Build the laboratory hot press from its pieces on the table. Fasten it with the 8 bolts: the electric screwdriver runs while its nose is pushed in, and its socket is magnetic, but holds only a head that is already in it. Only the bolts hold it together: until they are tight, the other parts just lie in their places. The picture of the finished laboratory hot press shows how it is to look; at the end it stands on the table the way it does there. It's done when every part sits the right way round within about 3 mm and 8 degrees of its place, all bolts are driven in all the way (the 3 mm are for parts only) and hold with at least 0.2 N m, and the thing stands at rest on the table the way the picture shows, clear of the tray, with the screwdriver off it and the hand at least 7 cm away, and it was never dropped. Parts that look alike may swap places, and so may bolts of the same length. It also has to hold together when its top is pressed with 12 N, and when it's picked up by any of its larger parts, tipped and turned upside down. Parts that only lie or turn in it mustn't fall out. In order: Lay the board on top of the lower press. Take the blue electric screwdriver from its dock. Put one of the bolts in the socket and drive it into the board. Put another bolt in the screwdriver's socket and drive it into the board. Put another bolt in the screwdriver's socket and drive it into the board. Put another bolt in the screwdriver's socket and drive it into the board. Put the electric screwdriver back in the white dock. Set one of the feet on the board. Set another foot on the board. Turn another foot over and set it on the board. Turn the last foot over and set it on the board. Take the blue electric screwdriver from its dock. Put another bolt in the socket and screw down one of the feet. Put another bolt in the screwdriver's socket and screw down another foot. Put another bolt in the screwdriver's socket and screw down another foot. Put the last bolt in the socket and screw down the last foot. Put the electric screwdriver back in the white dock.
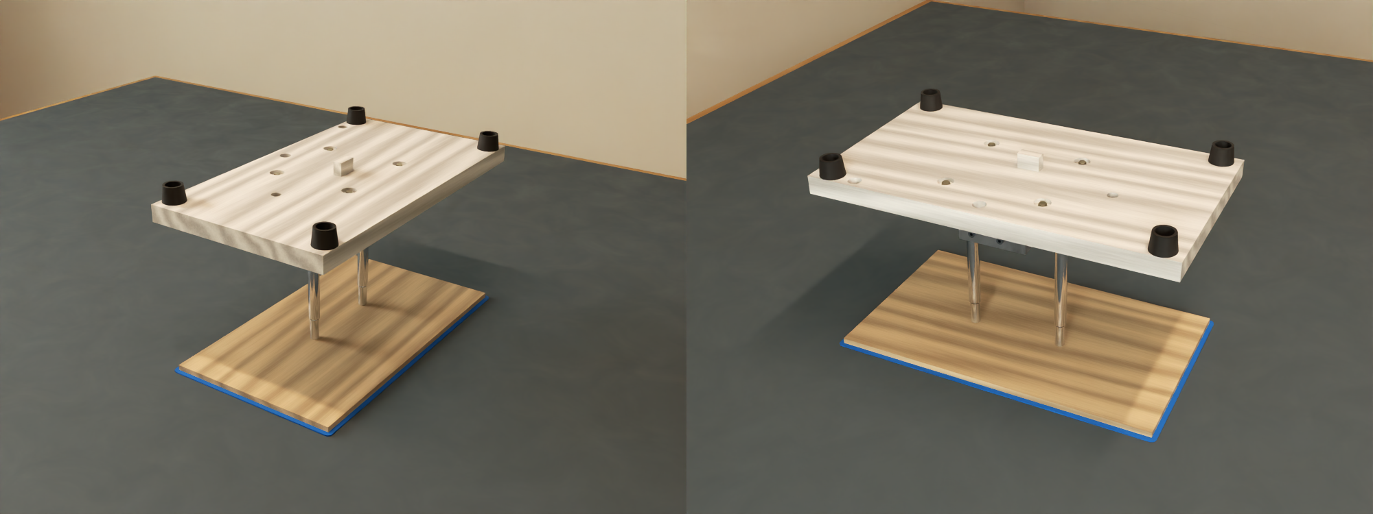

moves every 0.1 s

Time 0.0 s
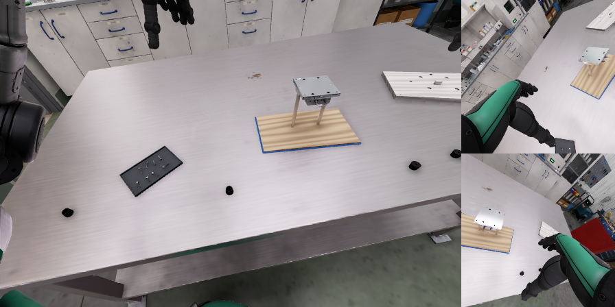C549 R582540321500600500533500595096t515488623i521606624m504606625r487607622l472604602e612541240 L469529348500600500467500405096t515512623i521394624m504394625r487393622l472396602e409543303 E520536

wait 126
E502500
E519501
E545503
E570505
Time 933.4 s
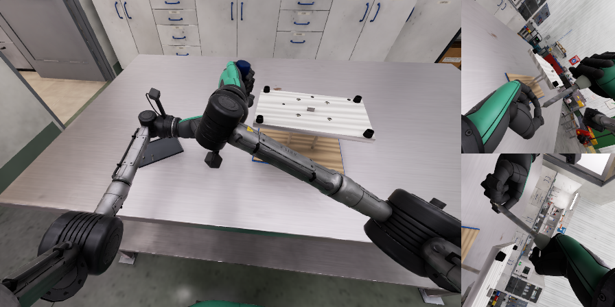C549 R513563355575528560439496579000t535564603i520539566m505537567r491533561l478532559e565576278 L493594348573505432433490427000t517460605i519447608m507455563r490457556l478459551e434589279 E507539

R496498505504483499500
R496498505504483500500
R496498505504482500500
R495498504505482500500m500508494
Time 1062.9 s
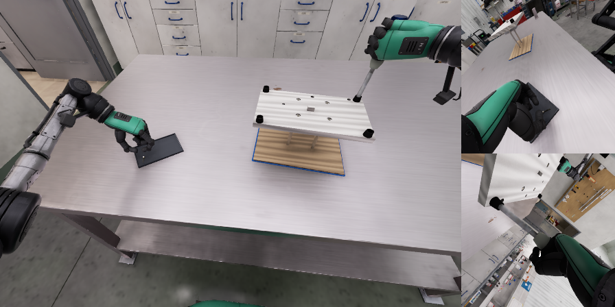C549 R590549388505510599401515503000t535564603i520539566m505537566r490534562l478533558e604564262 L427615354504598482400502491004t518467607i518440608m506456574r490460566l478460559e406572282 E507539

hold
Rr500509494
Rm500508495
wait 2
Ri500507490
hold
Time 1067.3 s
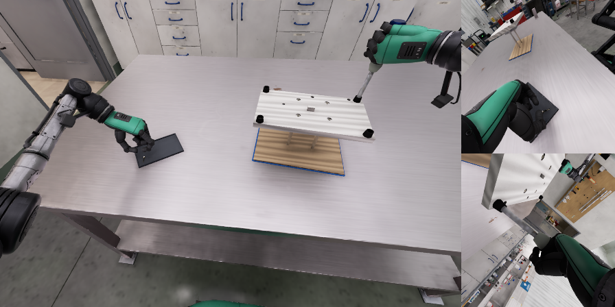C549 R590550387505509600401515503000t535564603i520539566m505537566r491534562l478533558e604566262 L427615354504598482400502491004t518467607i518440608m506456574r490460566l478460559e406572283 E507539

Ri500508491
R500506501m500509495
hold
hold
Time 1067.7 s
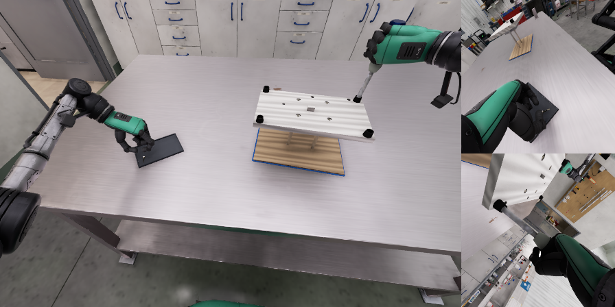C549 R590551387505509600401515503000t535564603i520539566m505537566r491534562l478533558e604566262 L427615354504598482400502491004t518467607i518440608m506456574r490460566l478460559e406572283 E507539

hold
Rr499508494
hold
hold
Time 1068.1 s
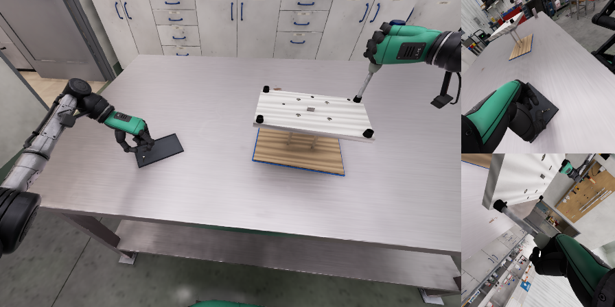C549 R590551387505509600401516503000t535564603i520539566m505537566r491534562l478533558e604566262 L427615354504598482400502491004t518467607i518440608m506456574r490460566l478460559e406572283 E507539

hold
Re474523509
hold
R501508502
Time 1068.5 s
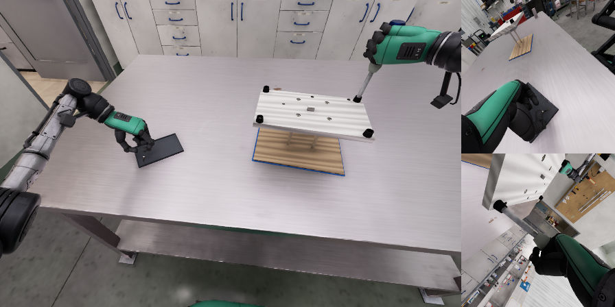C549 R590551387504508600401516503000t535564603i520539566m505537566r491534562l478533558e598571265 L427615355504598482400502491004t518467607i518440608m506456574r490460566l478460559e406572283 E507539

hold
Rr499509495
hold
R500506501m500508495
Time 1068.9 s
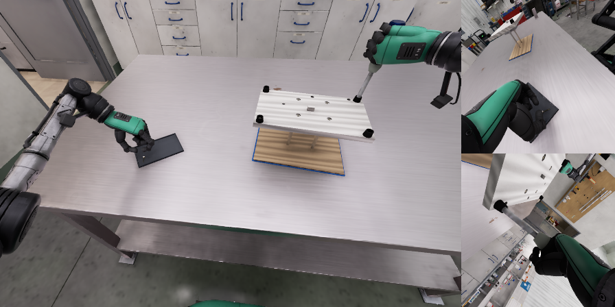C549 R590551388505509600401515503000t535564603i520539566m505537566r491534562l478533559e598571265 L427615354504598482400502491004t518467607i518440608m506456574r490460566l478460559e406572283 E507539

hold
hold
hold
R500506501i501507490
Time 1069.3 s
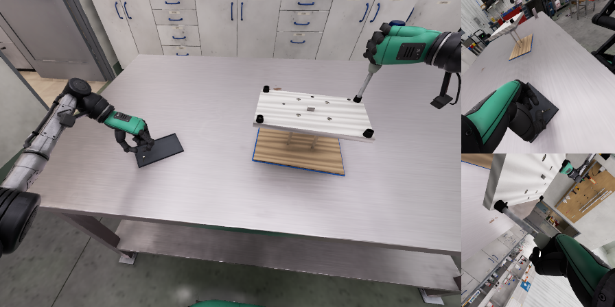C549 R590551387505509600401516503000t535564603i520539566m506537566r491534562l478533558e598571265 L427615354504598482400502491004t518467607i518440608m506456574r490460566l478460559e406572283 E507539

hold
hold
hold
Re494506500
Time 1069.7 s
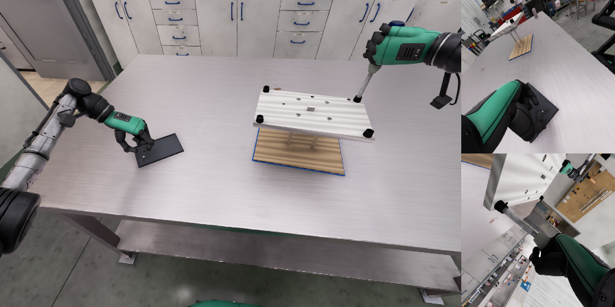C549 R590551387505509600401516503000t535564603i520539566m506537566r491534562l478533558e598571264 L427615354504598482400502491004t518467607i518440608m506456574r490460566l478460559e406572283 E507539

hold
R500506501
hold
hold
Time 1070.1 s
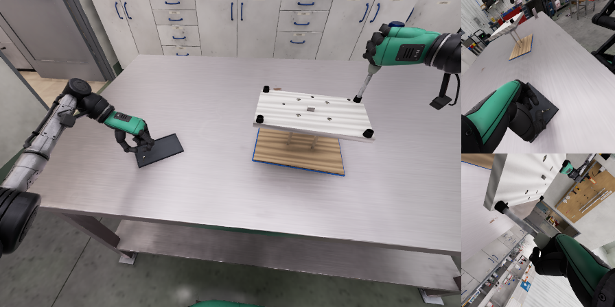C549 R590551387505509600401516503000t535564603i520539566m506537566r491534562l478533558e596572265 L427615354504598482400502491004t518467607i518440608m506456574r490460566l478460559e406572283 E507539

Ri500508491
hold
R500506501r499508494
hold
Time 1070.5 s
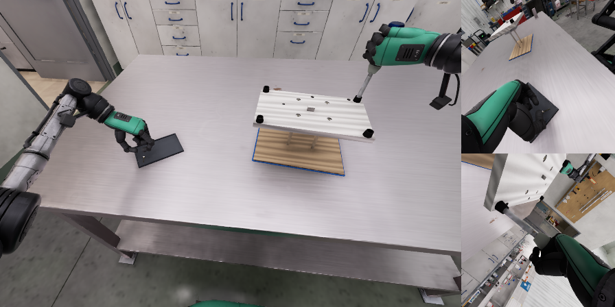C549 R590552387505509600401516503000t535564603i520539566m506537566r491534562l478533558e596572265 L427615354504598482400502491004t518467607i518440608m506456574r490460566l478460559e406572283 E507539

hold
Ri500507490
hold
hold
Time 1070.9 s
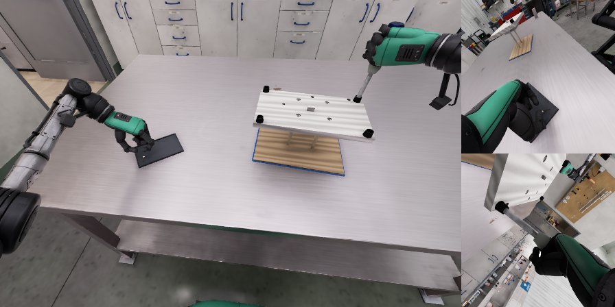C549 R590552387504509600401516503000t535564603i520539566m506537566r491534562l478533559e596572265 L427615354504598482400502491004t518467607i518440608m506456574r490460566l478460559e406572283 E507539

hold
R501506501
hold
hold
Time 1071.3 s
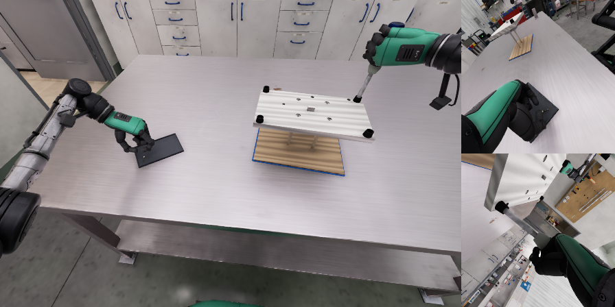C549 R590552388505509600401515503000t535564603i520539566m506537566r491534562l478533559e596572265 L427615354504598482400502491004t518467607i518440608m506456574r490460566l478460559e406572283 E507539

R500506501
hold
hold
hold
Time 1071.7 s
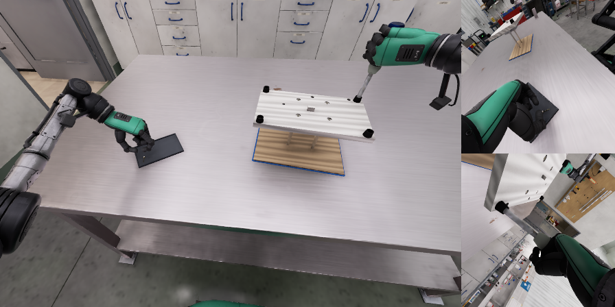C549 R590552388505509600401515503000t535564603i520539566m506537566r491534562l478533559e596572265 L427615354504598482400502491004t518467607i518440608m506456574r490460566l478460559e406572283 E507539

hold
hold
hold
hold
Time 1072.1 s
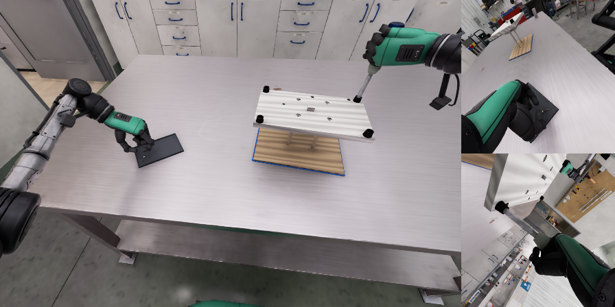C549 R590552388505509600401515503000t535564603i520539566m506537566r491534562l478533559e596572265 L427615354504598482400502491004t518467607i518440608m506456574r490460566l478460559e406572283 E507539

hold
Ri501507490
hold
L500501500
L501506499500500502500
L501512497500501504500
L501513497499501505500
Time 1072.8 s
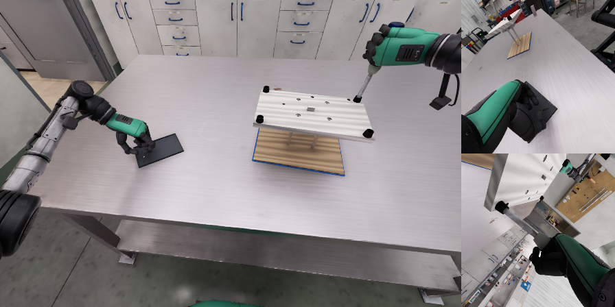C549 R590552388505509600401515503000t535564603i520539566m506537566r491534562l478533559e596572265 L427618354501598482400500491004t518467607i518440608m506456574r490460566l478460559e406573282 E507539

L501511498499501505500
L502509499
L501507500500500503500
Rl501507489 L501506501500500503500
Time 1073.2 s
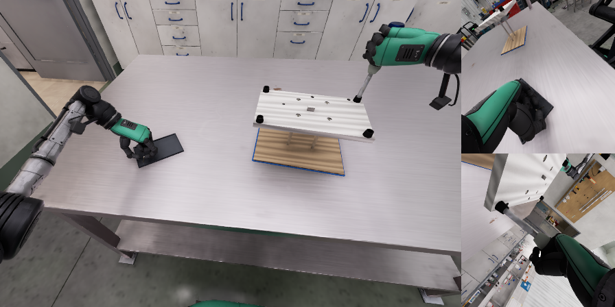C549 R590552388505509600401515503000t535564603i520539566m506537566r491534562l478533559e596572265 L427622353496598482400494492004t518467607i518440608m506456574r490460566l478460559e406574282 E507539

L501505501
Rr499509495
Rm499509495
Ri500508491
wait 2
Rl500508490
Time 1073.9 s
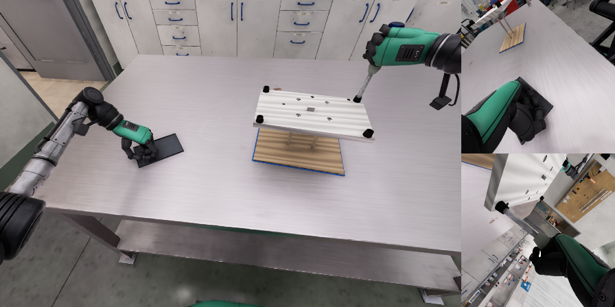C549 R590552388505509600401516503000t535564603i520539566m505537566r491534562l478532558e596572265 L427623353494598482401493492004t518467607i518440608m506456574r490460566l478460559e407574282 E507539

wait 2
L500501501
L500502501
hold
Rm500509495 L500502500
L500503500
Lt500499500i500501501
L500502500t500498499i500502499
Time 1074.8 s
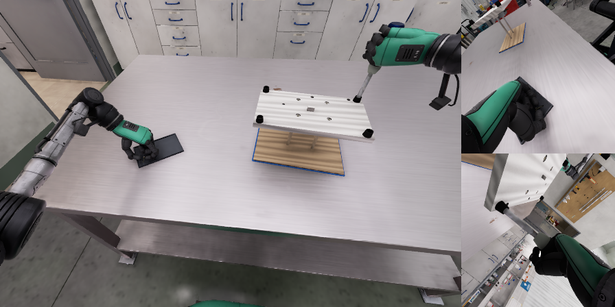C549 R590552388505509600401515503000t535564603i520539566m505537566r491534562l478532558e596572265 L427623353494598482401493492003t518466606i518440607m506456574r490460566l478460559e407574282 E507539

Lt500496498i501504498m500500497r500500497l501500498
Rl501508490 Lt500495498i501504498
Lm500500497r500500497l501500497
L501501501t500503502i499497502m500500503r500500502l500500502
